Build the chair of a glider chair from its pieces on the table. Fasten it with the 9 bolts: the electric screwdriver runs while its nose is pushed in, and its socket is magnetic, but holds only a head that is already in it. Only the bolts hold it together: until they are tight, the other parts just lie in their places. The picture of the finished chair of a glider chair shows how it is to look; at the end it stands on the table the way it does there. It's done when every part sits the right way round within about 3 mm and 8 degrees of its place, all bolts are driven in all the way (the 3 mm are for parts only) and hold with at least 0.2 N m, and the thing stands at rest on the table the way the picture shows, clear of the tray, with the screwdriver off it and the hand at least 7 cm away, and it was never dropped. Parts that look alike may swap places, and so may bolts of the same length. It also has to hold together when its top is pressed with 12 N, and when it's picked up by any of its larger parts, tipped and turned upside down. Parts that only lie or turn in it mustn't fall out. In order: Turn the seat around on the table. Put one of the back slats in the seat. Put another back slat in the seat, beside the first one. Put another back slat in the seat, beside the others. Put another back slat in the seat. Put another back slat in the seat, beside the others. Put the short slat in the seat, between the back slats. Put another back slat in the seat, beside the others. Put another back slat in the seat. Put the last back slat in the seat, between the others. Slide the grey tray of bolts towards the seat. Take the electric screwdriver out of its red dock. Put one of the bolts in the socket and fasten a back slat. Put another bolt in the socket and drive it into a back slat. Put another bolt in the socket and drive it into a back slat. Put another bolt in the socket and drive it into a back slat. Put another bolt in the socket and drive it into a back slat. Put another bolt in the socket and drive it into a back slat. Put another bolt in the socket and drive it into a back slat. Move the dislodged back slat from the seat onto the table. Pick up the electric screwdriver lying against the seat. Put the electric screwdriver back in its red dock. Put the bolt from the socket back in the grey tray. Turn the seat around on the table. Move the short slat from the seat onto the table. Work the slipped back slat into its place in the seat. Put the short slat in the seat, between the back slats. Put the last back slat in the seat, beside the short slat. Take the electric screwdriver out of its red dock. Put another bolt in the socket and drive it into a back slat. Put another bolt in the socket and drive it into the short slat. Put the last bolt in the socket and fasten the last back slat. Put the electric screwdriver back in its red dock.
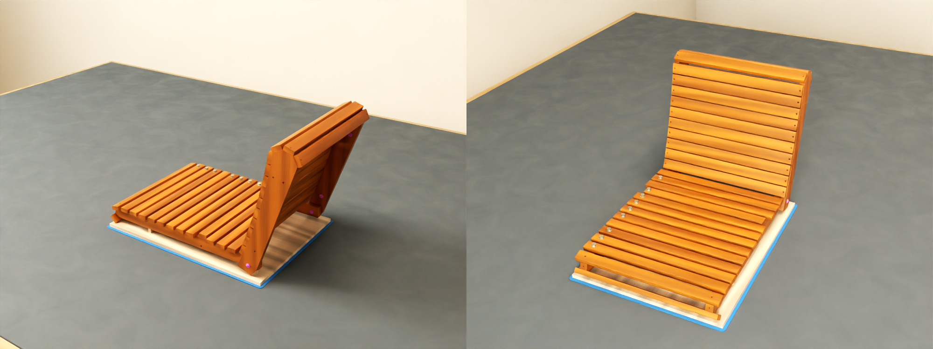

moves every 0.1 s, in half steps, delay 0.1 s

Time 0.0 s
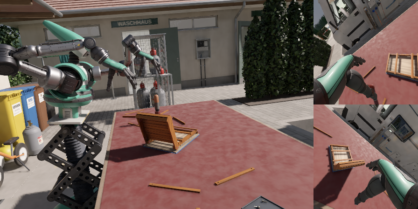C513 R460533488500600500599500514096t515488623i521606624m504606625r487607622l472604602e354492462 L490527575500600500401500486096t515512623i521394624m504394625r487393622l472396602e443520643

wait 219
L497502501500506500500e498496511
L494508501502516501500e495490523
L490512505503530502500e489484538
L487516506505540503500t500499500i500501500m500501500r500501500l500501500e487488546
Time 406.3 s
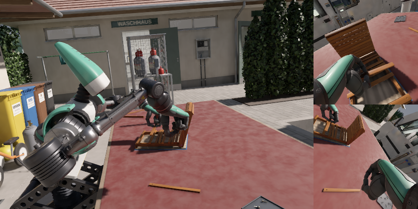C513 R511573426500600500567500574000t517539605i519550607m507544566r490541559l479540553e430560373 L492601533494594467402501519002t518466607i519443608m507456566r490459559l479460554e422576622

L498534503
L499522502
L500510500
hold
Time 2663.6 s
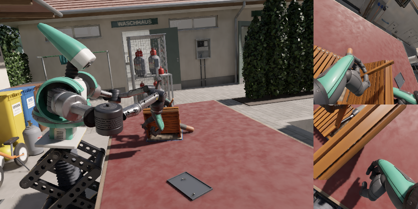C513 R482597509427567512568571521013t517527606i517566607m506544574r490541566l479539559e457550424 L511581546498541409413454481000t518464606i519447608m506455563r490457556l478458551e420568633

hold
hold
hold
hold
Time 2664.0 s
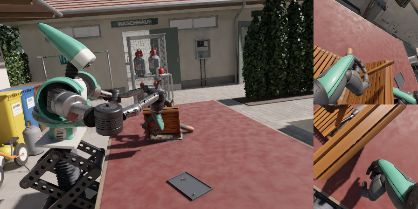C513 R482597509427567512568571521013t518527606i517566607m506544574r490541566l479539559e457550424 L511581546498541409413454481000t518464606i519447608m506455563r490457556l478458551e420568633

hold
hold
hold
hold
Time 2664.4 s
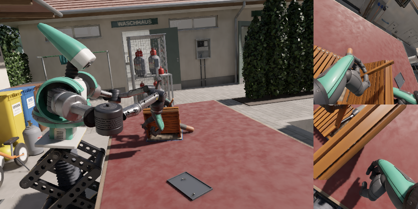C513 R482597509427567512568571521013t517527606i517566607m506544574r490541566l479539559e457550424 L511581546498541409413454481000t518464606i519447608m506455563r490457556l478458551e420568633

hold
hold
hold
hold
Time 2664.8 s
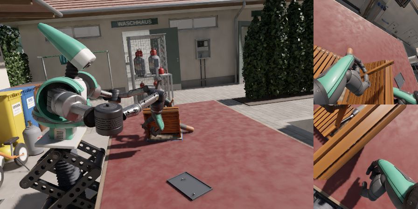C513 R482597509427567512568571521013t517527606i517566607m506544574r490541566l479539559e457550424 L511581546498541409413454481000t518464606i519447608m506455563r490457556l478458551e420568633

hold
hold
hold
hold
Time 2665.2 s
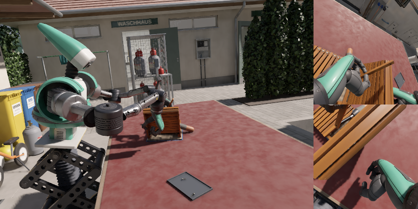C513 R482597509427567512568571521013t517527606i517566607m506544574r490541566l479539559e457550424 L511581546498541409413454481000t518464606i519447608m506455563r490457556l478458551e420568633

hold
hold
hold
hold
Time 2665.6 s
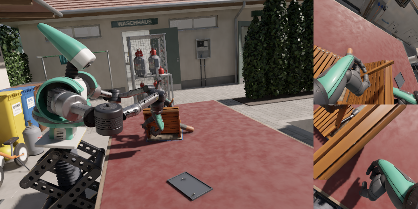C513 R482597509427567512568571521013t517527606i517566607m506544574r490541566l479539559e457550424 L511581546498541409413454481000t518464606i519447608m506455563r490457556l478458551e420568633

L497500501
L497498501t502493497
L494498501
hold
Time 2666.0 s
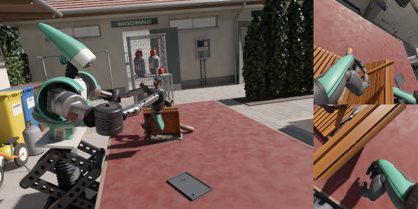C513 R482597509427567512568571521013t517527606i517566607m506544574r490541566l479539559e457550424 L510581546498541409413454481000t518464606i519447608m506455563r490457556l478458551e420568633

L496498499
L496498499
Lt501493497
L497498501
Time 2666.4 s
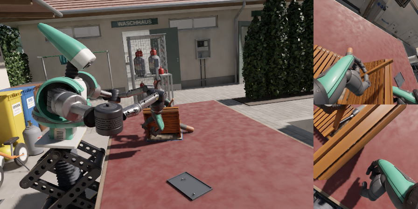C513 R482597509427567512568571521013t517527606i517566607m506544574r490541566l479539559e457550424 L509581546499541409413454481000t518464606i519447608m506455562r490457556l478458551e419568633

L496496499
L494496501
L494496501
L496496499
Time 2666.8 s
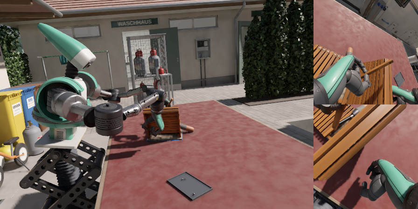C513 R482597509427567512568571521013t517527606i517566607m506544574r490541566l479539559e457550424 L509581546499541409413454481000t518464606i519447608m506455563r490457556l478458551e419567634

L494496498
L494496498
L493496500
L494498498
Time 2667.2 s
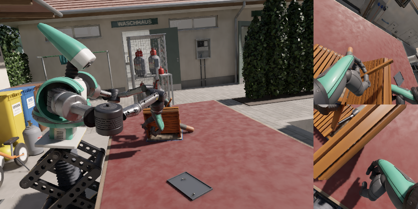C513 R482597509427567512568571521013t517527606i517566607m506544574r490541566l479539559e457550424 L508580546499541409413454481000t518464606i519447608m506455563r490457556l478458551e418567634

hold
hold
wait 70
Lt500493497
hold
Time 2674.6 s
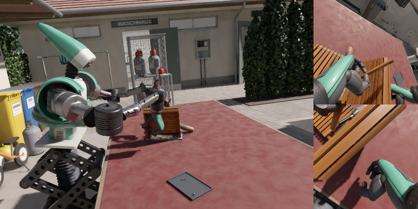C513 R482597509427567512568571521013t517527606i517566607m506544574r490541566l479539559e457550424 L507580546499541409413454481000t518464606i519447608m506455563r490457556l478458551e418567635

hold
Lt501493497
hold
hold
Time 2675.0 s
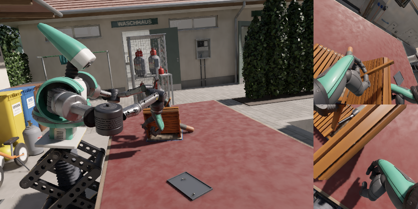C513 R482597509427567512568571521013t517527606i517566607m506544574r490541566l479539559e457550424 L507580546499541409413454481000t518464606i519447608m506455563r490457556l478458551e418567635

L499498502
R502496494501498498500 L496490509
R505492484502494494500 L491478518
R509488475502492489500 L486458525
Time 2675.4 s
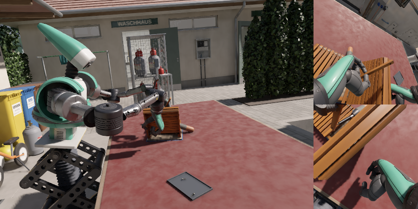C513 R482597509427567511568570521013t517527606i517566607m506544574r490541566l479539559e457550424 L507580546498541409413454481000t518464606i519447608m506455563r490457556l478458551e418567635

R512484467502490487500 L485440523
R516480460501488484500 L486418515503504499500
R521478454503486481500 L486404503507506497500e517460507
R522476448505484477500 L485394490512508493500
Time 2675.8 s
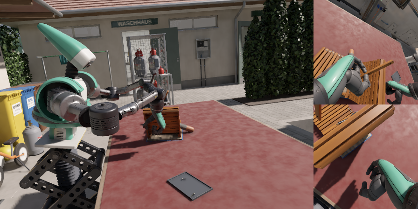C513 R485594502432573508572564527013t517527606i517566607m506544574r490541566l479539559e454548420 L504569551498541409413455481000t518464606i519447608m506455563r490457556l478458551e416562638

R523474443505482474500 L481394478515510491500
R523472439505480474500 L477398459520516487500
R524472437505480474500 L475408440524520485500
R523472436505480474500 L472428422531524482500
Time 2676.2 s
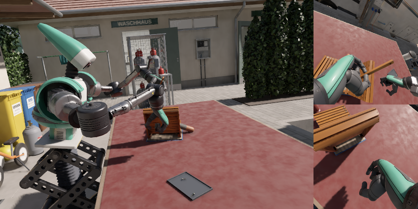C513 R490590491445583503578550538013t517527606i517566607m506544574r490541566l479539559e447546412 L500548547495550414409462483000t518464606i519447608m506455562r490457556l478458551e424554636

R523472436506480473500e450480463 L472448408536526478500
R523472436506480473500 L469476398538528475500
R523470436504480472500 L465500396538528475500
R523472436503482473500 L464526398537528476500
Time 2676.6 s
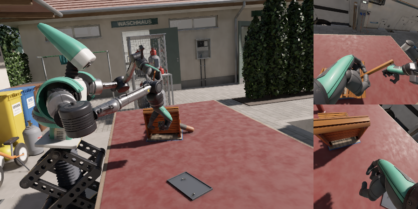C513 R495584478461592499580534550013t517527606i517566607m506544574r490541566l479539559e437542405 L495538530490570429403479493000t518464606i519447608m506455562r490457556l478458551e438545625

R522474438504482476500 L468542403536526478500
R520476444504482479500 L471558409533524479500e539482440
R520478448504484479500 L473568418530522479500
R516480453503486481500 L474576426526520481500
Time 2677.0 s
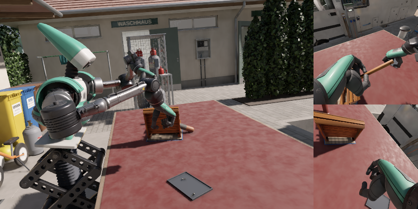C513 R500579466478597498577519561013t517527606i517566607m506544574r490541566l479539559e428540400 L488546511491587451400494508000t518464606i519447608m506455562r490457556l478458551e448540612

R516480458503488481500 L476582431525518483500
R512482463503488485500 L477588437522516485500
R513484465504490486500 L481590442520514487500e517512449
R513488470503490488500 L482596450518514488500
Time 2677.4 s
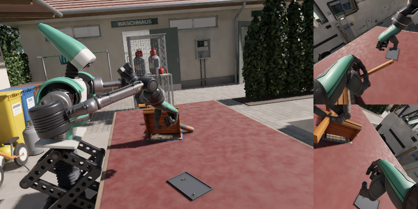C513 R504576457491600498572508568013t517527606i517566607m506544574r490541566l479539559e421539397 L483563498497595469402503521000t518464606i519447608m506455562r490457556l478458551e453541601

R511490476502492489500 L484598456517512489500
R508492481501494491500 L485602464513510492500
R505492484500496493500 L489598469513508492500e504528464
R504496491 L490596475510506492500
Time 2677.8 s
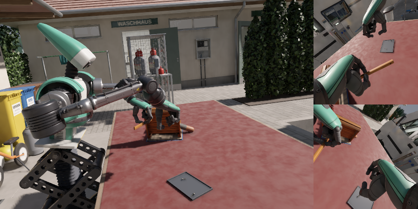C513 R506574452498600500569501573013t517527606i517566607m506544574r490541566l479539559e418538396 L480583489501598480405507530000t518464606i519447608m506455562r490457556l478458551e455546592

R501498496501498498500 L491592477506506494500
R500500500 L494586487505504496500e498534482
L497576491504504498500
L496564495
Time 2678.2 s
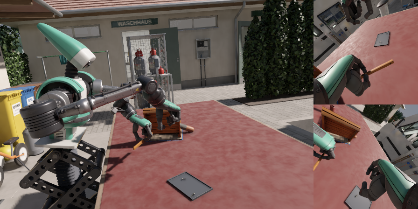C513 R507573451500600500568500574013t517527606i517566607m506544574r490541566l479539559e417538396 L479603485505599486407509534000t518464606i519447608m506455562r490457556l478458551e455554586

L495554497
L498542499
L500534500e498510496
L500520500
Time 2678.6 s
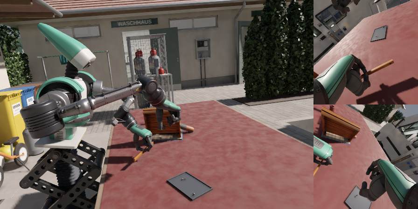C513 R507573451500600500568500574013t517527606i517566607m506544574r490541566l479539559e417537396 L479613484505599487407509535000t518464606i519447608m506455562r490457556l478458551e454558585

hold
hold
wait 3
L499500502501500498500
hold
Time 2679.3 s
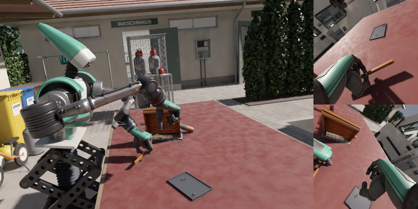C513 R507573451500600500568500574013t517527606i517566607m506544574r490541566l479539559e418538396 L479616484505599487407509535000t518464606i519447608m506455562r490457556l478458551e454559585

hold
L500500500
L501508498
L499516497
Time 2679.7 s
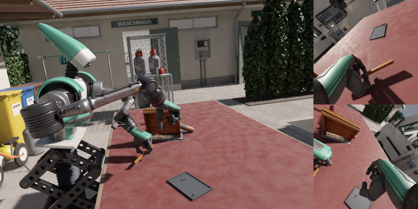C513 R507573451500600500568500574013t517527606i517566607m506544574r490541566l479539559e418538396 L479616484506599487407510535000t518464606i519447608m506455562r490457556l478458551e454559585

L498520499
L499518502
L499514502
L500508500
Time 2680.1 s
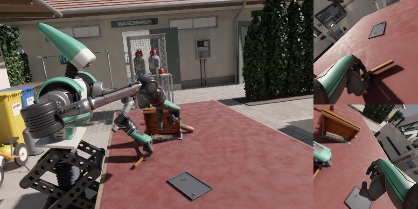C513 R507573451500600500568500574013t517527606i517566607m506544574r490541566l479539559e418538396 L478620484505599487407510535000t518464606i519447608m506455562r490457556l478458551e453561584

L501504498
L500504500
hold
hold
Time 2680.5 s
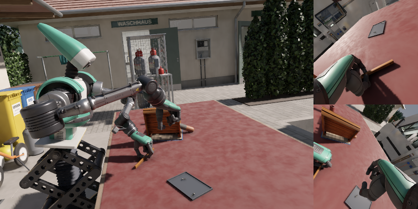C513 R507573451500600500568500574013t517527606i517566607m506544574r490541566l479539559e418538396 L479621484506599487407510535000t518464606i519447608m506455562r490457556l478458551e453561584

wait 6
Lt501494497i501505497
Lt500498499i500502499
Lt500501500i500499500
Lt500502500
Lt500502500i500498500
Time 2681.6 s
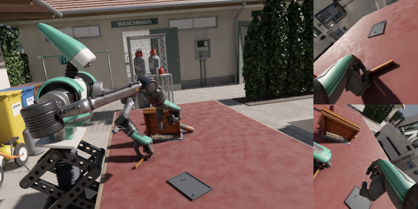C513 R507573451500600500568500574013t517527606i517566607m506544574r490541566l479539559e418538396 L479621484506599487407510535000t517464606i519447608m506455563r490457556l478458551e453561584

Lt500503500i500498500
Lt500506501i499493500m500501502r500501501l500501501
Lt500508500i499488500m500501506r500500503l500500503
Lt500505500i499490500m500502507r500501504l500501504
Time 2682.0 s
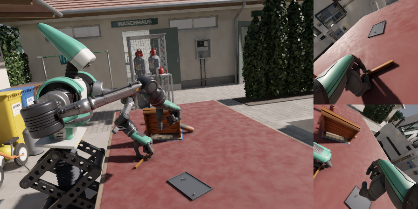C513 R507573451500600500568500574013t517527606i517566607m506544574r490541566l479539559e418538396 L479621484506599487407510535004t517468606i519444608m506455563r490457556l478458551e453561584

Li499494500m500501507r500501503
Lm500500506r500503504l501502505
Lt500499500r500502504
hold
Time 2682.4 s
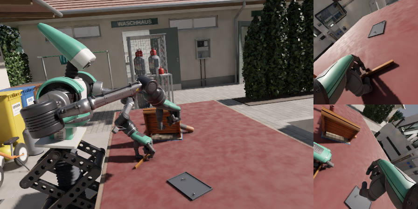C513 R507573451500600500568500574013t517527606i517566607m506544574r490541566l479539559e418538396 L479621484506599487407510535013t517473606i517434608m506457571r490459561l478460556e453561584

Lm500500501r500500502l500500502
Lr500500502
Lr500500502
Ll501500500
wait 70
L500494500
